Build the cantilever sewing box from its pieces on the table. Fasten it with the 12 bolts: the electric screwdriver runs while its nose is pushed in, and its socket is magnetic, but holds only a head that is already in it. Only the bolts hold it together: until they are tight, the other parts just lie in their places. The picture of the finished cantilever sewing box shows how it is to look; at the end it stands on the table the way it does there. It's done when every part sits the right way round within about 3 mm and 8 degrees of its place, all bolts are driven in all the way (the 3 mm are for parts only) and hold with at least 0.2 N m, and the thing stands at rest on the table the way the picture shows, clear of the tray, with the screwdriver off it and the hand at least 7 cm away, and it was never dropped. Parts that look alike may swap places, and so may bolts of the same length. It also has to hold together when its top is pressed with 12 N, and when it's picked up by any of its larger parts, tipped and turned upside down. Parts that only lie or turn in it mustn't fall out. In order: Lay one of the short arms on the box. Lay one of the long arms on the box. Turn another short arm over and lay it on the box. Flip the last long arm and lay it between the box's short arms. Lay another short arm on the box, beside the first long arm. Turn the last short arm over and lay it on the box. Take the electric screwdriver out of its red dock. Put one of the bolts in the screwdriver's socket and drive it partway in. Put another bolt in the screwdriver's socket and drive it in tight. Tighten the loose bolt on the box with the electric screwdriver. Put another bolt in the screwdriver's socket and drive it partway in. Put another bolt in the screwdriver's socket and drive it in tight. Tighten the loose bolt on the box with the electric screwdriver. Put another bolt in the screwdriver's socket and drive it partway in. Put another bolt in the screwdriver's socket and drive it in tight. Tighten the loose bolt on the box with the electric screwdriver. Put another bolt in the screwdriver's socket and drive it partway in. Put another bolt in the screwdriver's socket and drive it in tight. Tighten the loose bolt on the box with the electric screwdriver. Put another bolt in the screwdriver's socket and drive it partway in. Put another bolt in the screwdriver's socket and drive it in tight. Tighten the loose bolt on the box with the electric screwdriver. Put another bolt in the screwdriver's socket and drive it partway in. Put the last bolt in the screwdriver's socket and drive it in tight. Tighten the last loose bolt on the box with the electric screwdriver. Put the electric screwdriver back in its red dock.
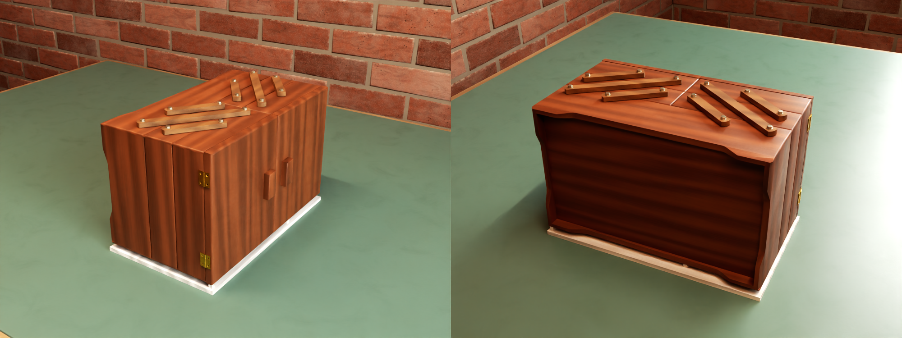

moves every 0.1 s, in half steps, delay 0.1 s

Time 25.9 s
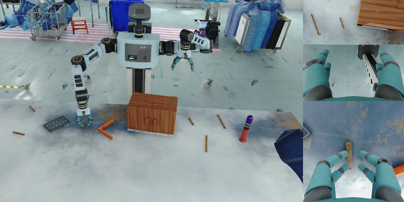C534 R404764564502600498594498534021t519481630i519518630m481518630r481482630e385690636 L563679614500600501400500500112t519566631i519434631m481434631r481566631e609659664

R480476496t500524489i500466480m500466480r500534480
R482482495t500495503i500508504m500509504r500491504
Rt500491505
hold
Rm500506502
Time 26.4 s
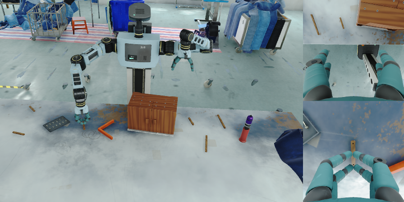C534 R401761563503600498594498534010t519486630i519512630m481513630r481487630e384689636 L563679614500600501400500500112t519566631i519434631m481434631r481566631e609659664

hold
hold
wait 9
R500510504500498500500
R500524504
R500532504
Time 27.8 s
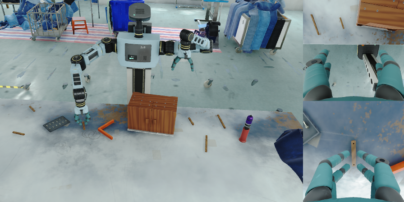C534 R401762563503600498594498534016t519484631i519516631m481516631r481483631e384689636 L563679614500600501400500500112t519566631i519434631m481434631r481566631e609659664

R500530504
R500522504
hold
hold
hold
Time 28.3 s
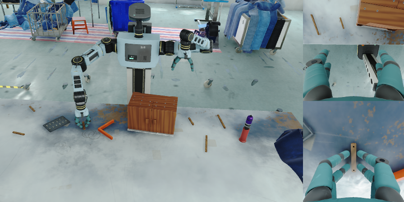C534 R401767563503600498594498535016t519484631i519516631m481516631r481483631e385691636 L563679614500600501400500500112t519566631i519434631m481434631r481566631e609659664

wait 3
Rt500505500i500495500m500496500r500505500
hold
Rt500505500i500495500m500496500r500505500
Rt500505500i500495500m500496500r500505500
Rt500501500i500499500m500496500r500505500
Rm500496500r500505500
